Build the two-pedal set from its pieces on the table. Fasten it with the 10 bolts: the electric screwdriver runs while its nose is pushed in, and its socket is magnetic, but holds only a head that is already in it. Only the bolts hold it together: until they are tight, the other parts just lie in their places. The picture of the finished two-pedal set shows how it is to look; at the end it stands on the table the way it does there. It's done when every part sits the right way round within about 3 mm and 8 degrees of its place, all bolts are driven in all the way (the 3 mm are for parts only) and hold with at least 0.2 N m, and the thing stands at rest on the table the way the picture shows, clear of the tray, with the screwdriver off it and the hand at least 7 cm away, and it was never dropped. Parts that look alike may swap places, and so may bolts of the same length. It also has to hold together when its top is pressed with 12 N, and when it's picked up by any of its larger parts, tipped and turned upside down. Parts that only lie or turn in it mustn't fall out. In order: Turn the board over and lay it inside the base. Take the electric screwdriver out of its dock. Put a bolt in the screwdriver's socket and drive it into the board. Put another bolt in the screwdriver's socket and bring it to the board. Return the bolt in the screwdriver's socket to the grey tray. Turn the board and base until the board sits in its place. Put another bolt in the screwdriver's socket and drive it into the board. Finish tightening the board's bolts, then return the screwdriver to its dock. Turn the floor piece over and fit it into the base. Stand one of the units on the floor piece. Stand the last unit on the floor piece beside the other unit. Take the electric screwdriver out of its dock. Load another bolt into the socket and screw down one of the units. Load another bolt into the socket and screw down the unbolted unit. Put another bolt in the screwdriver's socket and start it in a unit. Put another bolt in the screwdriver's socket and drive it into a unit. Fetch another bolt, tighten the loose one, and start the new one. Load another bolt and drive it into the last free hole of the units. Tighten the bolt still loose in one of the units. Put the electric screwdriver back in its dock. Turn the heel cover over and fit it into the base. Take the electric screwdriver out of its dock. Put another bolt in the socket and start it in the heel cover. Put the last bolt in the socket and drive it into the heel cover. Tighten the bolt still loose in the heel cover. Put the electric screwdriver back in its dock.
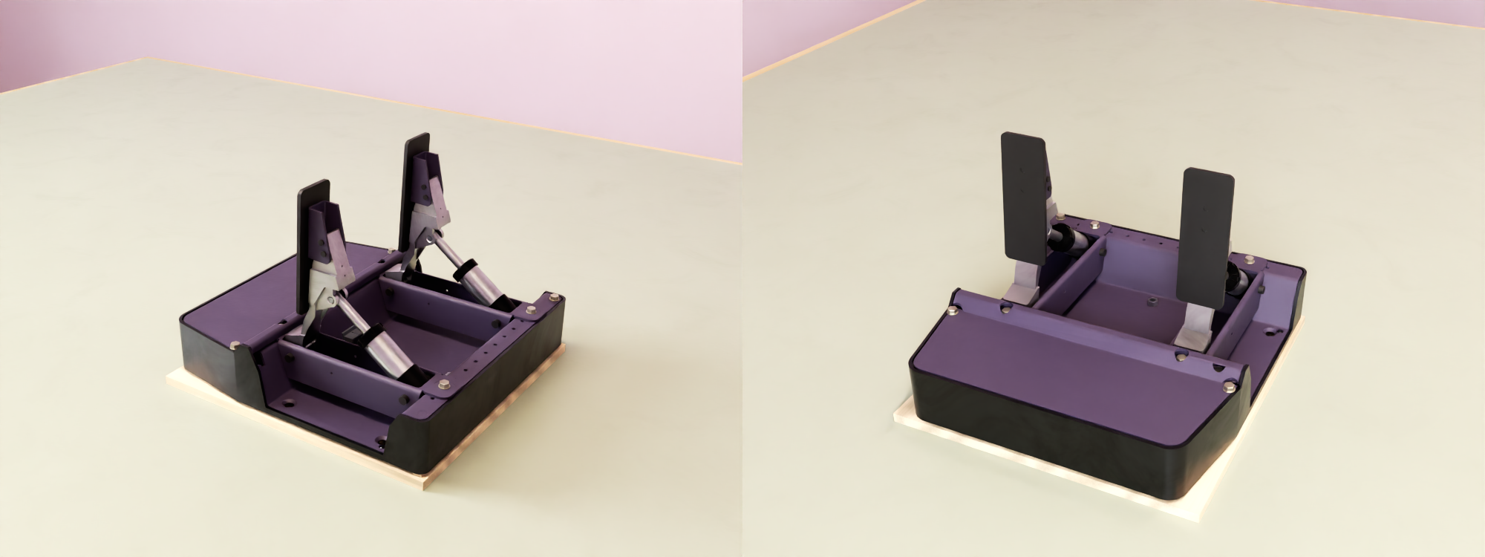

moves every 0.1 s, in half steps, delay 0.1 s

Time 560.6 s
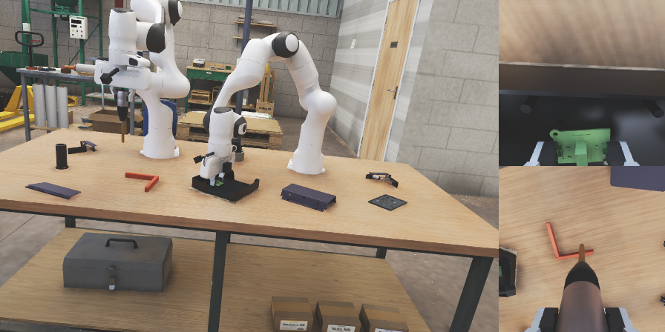C517 R391554573500600500403500524037e389469688 L476629593500600500544500590039e522496658

hold
hold
hold
hold
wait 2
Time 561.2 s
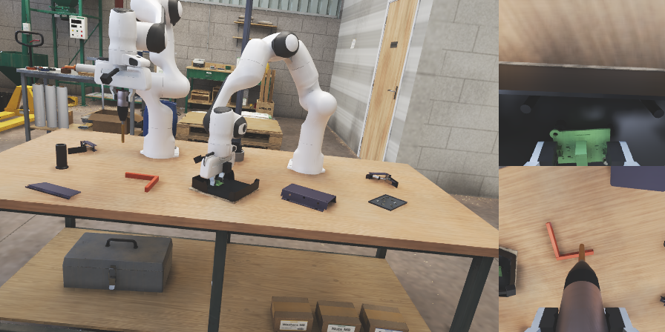C517 R391554573500600500403500524037e389469688 L476629593500600500544500590039e522496659

hold
hold
hold
hold
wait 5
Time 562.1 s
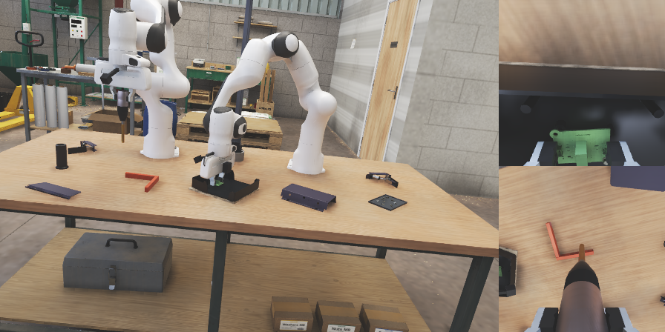C517 R391554573500600500403500524037e389469688 L476629593500600500544500590039e522496658

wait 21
L501502502
hold
hold
hold
L501504502500502500500
hold
L501504502500504500500
L499504503500506500500
L499504503500508500500
L499504503500510500500
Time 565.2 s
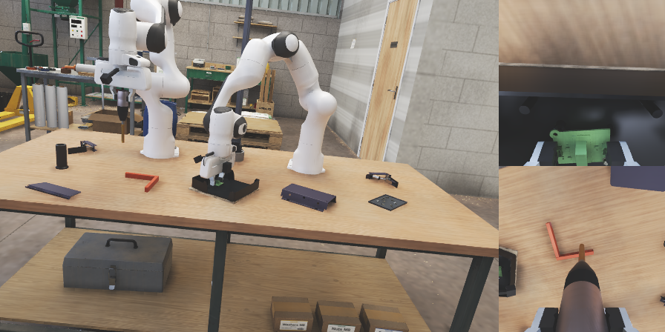C517 R391554573500600500403500524037e389469688 L476629593500600500545500589039e523496658

L499504503500510500500
L499504504502508499500
L499504504502508499500
L499504504500510500500
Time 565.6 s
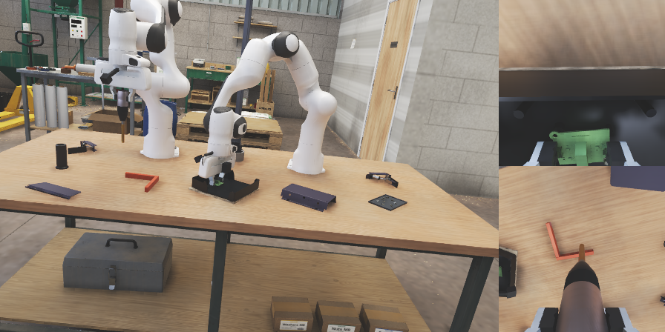C517 R391554573500600500403500524037e389469688 L476629593500600500549500587039e523496658

hold
L501504504502506499500
L501504504502506499500
hold
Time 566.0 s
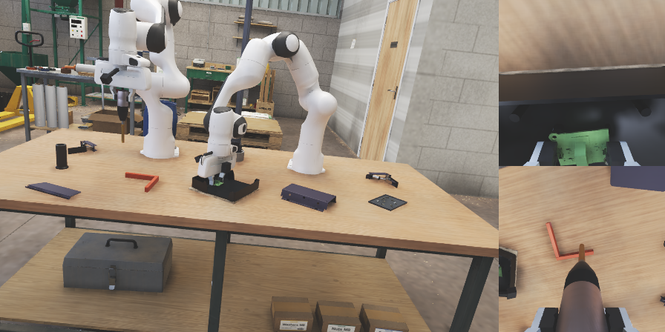C517 R391554573500600500403500524037e389469688 L476629593500600500553500585039e523495658

hold
hold
hold
hold
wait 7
